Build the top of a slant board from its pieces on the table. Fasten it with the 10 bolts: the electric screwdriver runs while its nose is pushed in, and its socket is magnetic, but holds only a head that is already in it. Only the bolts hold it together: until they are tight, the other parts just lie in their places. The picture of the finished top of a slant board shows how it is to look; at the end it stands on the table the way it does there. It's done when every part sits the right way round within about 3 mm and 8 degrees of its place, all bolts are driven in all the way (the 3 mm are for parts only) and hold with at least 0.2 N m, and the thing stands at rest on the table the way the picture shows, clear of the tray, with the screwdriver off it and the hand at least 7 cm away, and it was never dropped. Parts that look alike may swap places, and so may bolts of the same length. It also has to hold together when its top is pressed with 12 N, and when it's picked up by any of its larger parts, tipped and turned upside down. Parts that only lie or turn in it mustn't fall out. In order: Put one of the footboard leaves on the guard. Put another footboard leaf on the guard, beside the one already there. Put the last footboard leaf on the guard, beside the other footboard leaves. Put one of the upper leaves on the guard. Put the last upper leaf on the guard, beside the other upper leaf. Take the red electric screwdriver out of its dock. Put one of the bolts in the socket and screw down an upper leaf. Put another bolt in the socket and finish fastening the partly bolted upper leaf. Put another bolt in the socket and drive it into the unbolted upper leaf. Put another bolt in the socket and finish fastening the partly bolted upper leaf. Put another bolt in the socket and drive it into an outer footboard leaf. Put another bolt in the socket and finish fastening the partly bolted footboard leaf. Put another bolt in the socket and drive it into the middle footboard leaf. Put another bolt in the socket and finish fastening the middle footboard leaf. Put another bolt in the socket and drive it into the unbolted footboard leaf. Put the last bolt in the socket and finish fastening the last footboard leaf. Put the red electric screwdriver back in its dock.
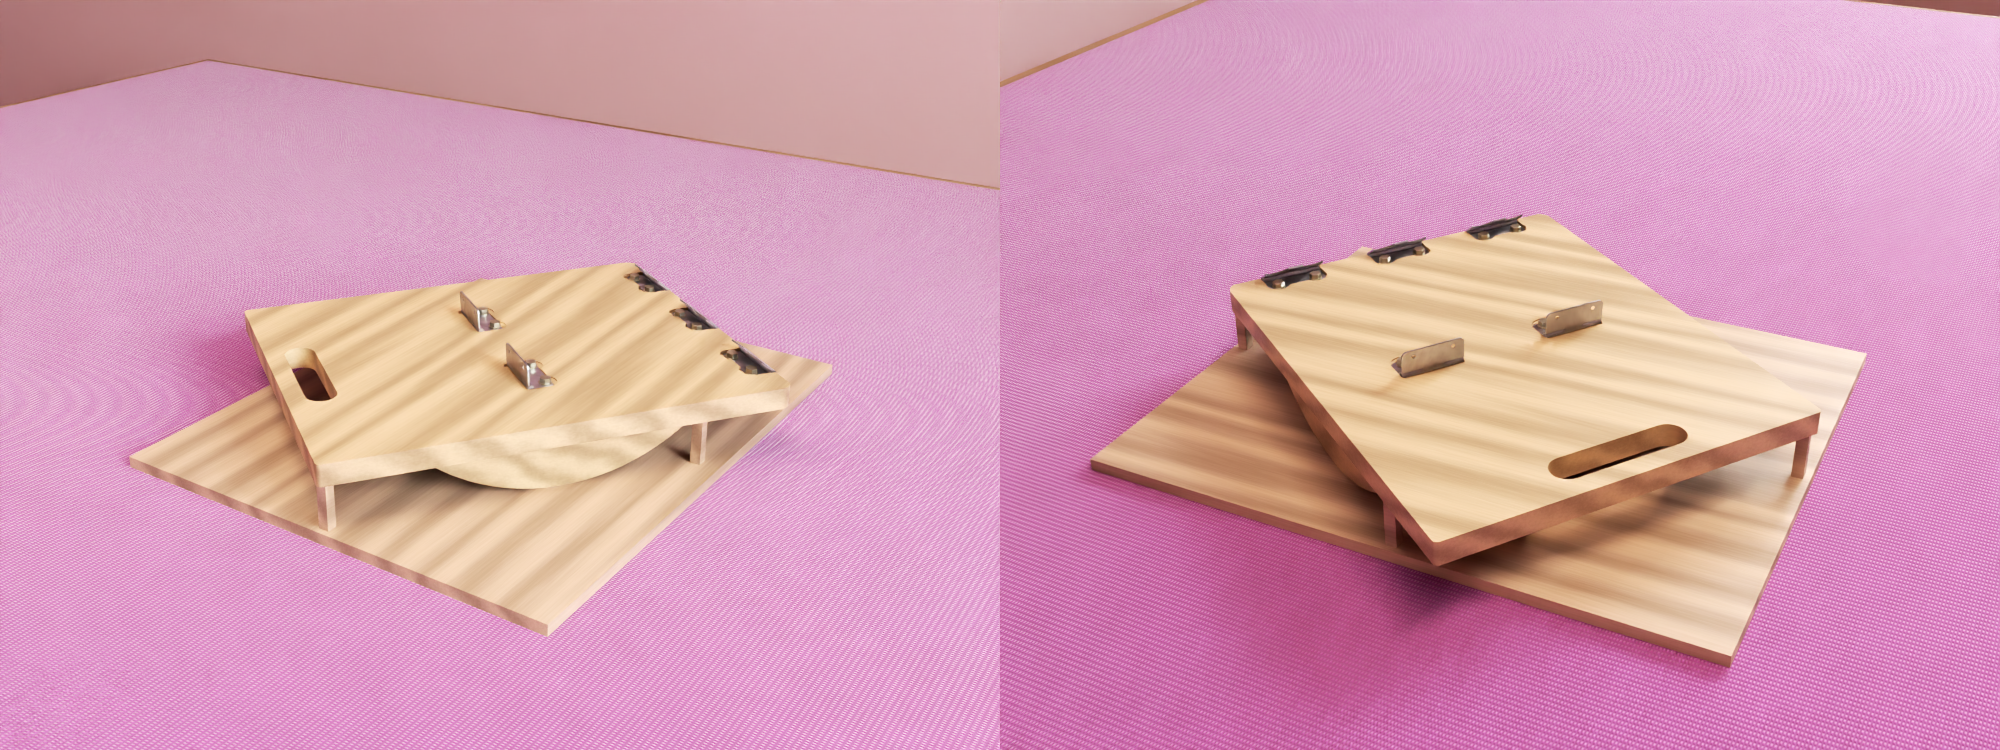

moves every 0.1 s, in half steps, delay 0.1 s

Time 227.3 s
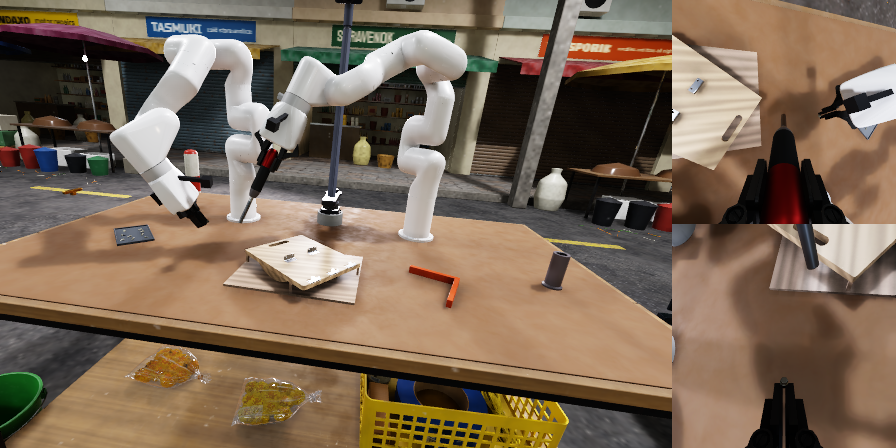C519 R412577459548584526512523403002e411460524 L456533463461590482409464518030e573458517

R582510469479464468500 L502502499
R572514476482472474500
R555514483486480480500 L500500500
R532512495491490489500
R515506498
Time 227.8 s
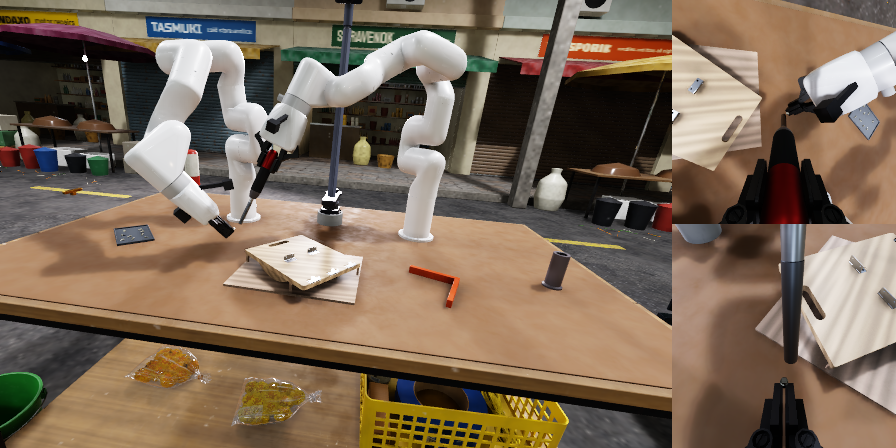C519 R431580452559575528542502409002e407463514 L456534462461590482409464518030e573458517

R505504501 L500498500
hold
R500500500
hold
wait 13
L499502498
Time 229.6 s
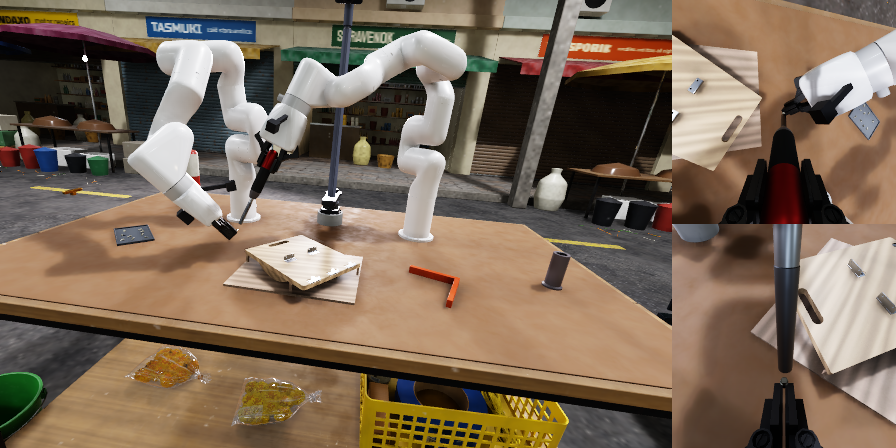C519 R433581452560576527542500409002e407463514 L456534462461590482409464518030e573458517

L495512499
L492518498
L495514499
L496506498
L497504499
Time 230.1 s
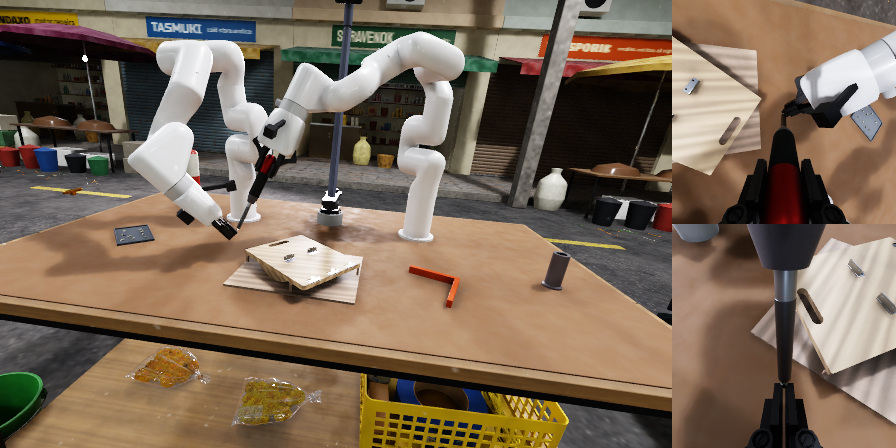C519 R433581452560576527542500409002e407463514 L455537462461590482409464518030e571458516

L497504499
L498502501
R500498500 L500502500504492502500
L500502500510472505500
L500502500517456509500
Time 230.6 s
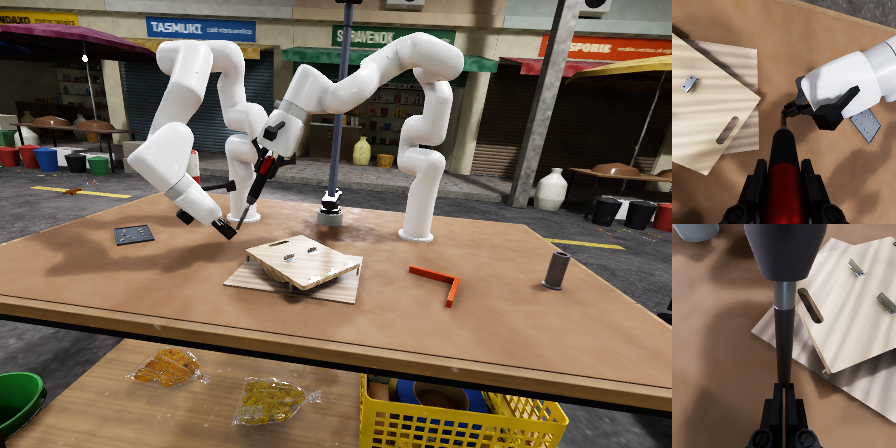C519 R433581452559576527542500409002e407463514 L454538462460590482408463515030e570459515

L500502500520452509500
L502502499521450511500
L502502499521450511500
L500502500520452509500
L499500498521450508500
